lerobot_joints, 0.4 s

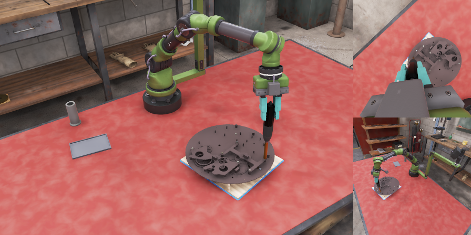R joints -5 41 14 52 -46 94 17, 565 90 239, 21 -10 -97, -46 -89 -1, 28. Camera 1238 -579 917, -72 37 -59, 50 87 -6
{"j1.pos": -5.2, "j2.pos": 40.8, "j3.pos": 14.4, "j4.pos": 51.9, "j5.pos": -46.5, "j6.pos": 94.0, "j7.pos": 16.7, "grip.pos": 30}

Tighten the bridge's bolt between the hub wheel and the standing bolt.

{"j1.pos": -5.2, "j2.pos": 41.0, "j3.pos": 14.4, "j4.pos": 52.5, "j5.pos": -46.3, "j6.pos": 93.3, "j7.pos": 17.1, "grip.pos": 0}
